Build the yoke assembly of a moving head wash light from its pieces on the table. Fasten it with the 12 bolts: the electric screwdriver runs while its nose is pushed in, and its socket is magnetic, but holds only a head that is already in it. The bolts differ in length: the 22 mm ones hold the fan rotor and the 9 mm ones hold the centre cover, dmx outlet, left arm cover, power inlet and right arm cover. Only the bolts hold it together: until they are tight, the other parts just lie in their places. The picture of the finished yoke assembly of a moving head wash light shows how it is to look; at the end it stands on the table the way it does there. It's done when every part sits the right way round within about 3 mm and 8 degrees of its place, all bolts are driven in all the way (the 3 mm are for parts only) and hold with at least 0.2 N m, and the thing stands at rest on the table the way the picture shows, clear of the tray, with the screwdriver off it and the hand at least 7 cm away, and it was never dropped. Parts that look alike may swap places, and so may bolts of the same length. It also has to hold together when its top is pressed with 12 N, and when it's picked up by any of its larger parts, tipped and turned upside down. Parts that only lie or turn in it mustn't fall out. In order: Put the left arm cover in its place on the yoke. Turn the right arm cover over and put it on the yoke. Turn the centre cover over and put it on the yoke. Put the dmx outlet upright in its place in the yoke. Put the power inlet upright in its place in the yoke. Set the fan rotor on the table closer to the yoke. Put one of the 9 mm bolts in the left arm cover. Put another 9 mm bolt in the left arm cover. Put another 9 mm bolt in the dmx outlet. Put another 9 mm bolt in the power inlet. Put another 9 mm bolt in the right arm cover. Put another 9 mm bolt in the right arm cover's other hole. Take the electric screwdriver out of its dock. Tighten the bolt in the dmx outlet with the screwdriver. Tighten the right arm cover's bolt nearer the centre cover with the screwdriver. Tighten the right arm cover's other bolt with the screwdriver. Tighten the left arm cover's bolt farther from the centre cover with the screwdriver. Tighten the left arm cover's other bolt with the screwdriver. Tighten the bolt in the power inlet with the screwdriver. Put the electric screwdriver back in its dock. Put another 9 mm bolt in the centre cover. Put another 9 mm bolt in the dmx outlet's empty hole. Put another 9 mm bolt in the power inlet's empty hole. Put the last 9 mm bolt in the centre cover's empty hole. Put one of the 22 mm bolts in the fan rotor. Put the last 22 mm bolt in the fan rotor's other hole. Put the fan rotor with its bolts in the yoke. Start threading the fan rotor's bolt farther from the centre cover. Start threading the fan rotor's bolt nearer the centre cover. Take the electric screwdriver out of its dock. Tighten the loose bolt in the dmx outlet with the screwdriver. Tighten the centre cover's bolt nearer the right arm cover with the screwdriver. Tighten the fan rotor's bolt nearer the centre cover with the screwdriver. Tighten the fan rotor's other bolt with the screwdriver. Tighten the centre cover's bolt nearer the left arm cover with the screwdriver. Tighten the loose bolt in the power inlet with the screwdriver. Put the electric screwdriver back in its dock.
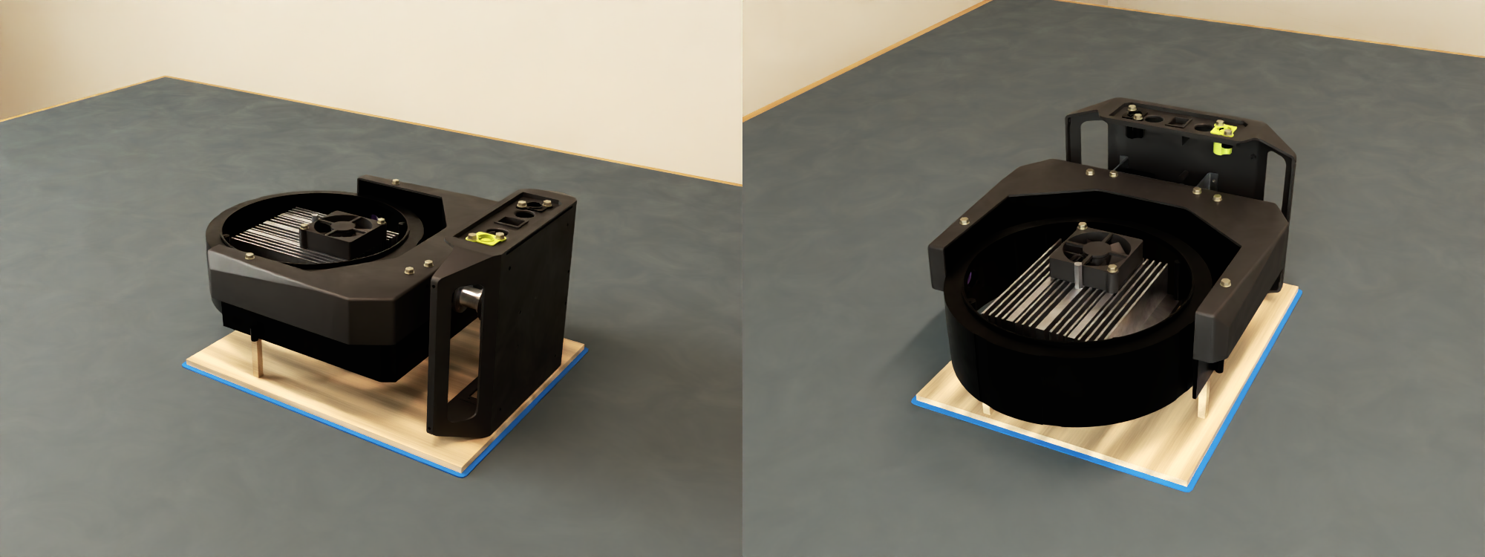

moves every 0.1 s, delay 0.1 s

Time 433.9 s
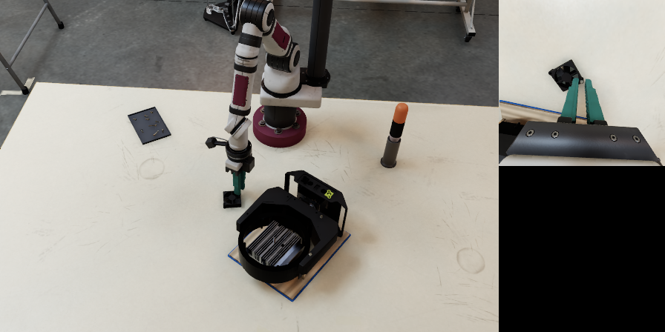C547 R493809516500600499549501587006

hold
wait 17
R500498500
R500493500
R500488500
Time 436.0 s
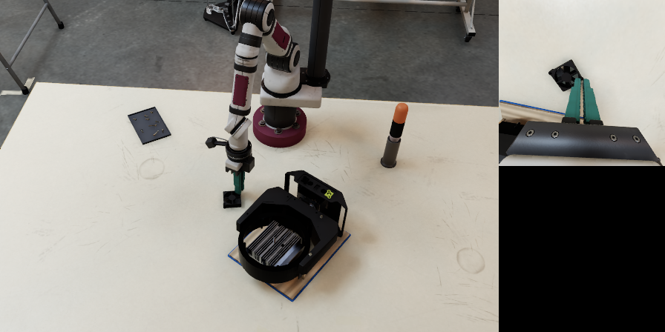C547 R493808516500600499549501587004

R500484500
R504480497500494500500
R515474491501480500500
R525469486501468501500
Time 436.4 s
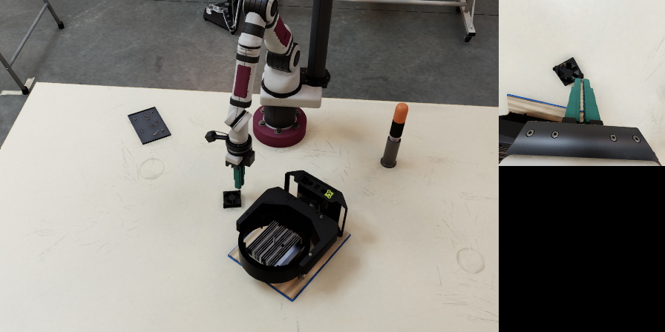C547 R494803516500600499549501587004

R531466483501460500500
R534466482501458499500
R535464483501458499500
R534463484500459498500
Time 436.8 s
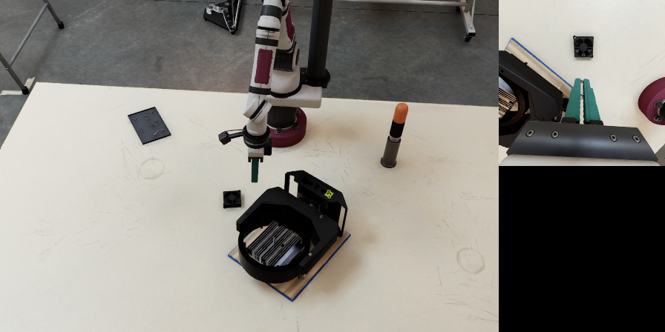C547 R505787509498600500495500600004

R536464483500459497500
R538469482501459497500
R542475481500457498500
R542485481500459498500
